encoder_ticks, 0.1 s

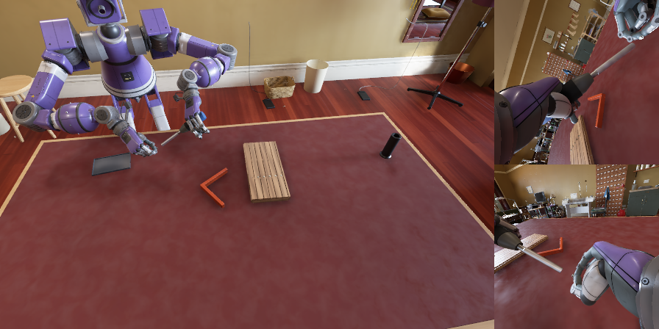R joints 89 37 -72 114 29 -53 100, 545 36 79, 7 66 -75, 100 -8 2, 0, tips 18 41 106, 20 54 107, 7 45 62, -10 43 56. L joints 92 63 -67 125 21 -62 34, 583 225 143, 50 31 -81, -81 50 -31, 0, tips 19 -68 114, 22 -74 125, 5 -42 121, -13 -61 121. Torso joints 331. Base. Camera 1361 67 789, -62 28 -73, 40 92 2
3057,2470,1223,3340,2373,1444,3180,0,18,41,106,20,54,107,7,45,62,-10,43,56,3100,2765,1289,3468,2282,1342,2437,0,19,-68,114,22,-74,125,5,-42,121,-13,-61,121,331,0,0,2048

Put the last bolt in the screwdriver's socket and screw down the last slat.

3062,2457,1217,3335,2363,1438,3193,0,18,45,103,20,49,105,7,45,62,-10,43,57,3098,2765,1288,3467,2282,1344,2439,0,21,-88,99,21,-63,123,5,-36,118,-13,-61,121,334,0,0,2048
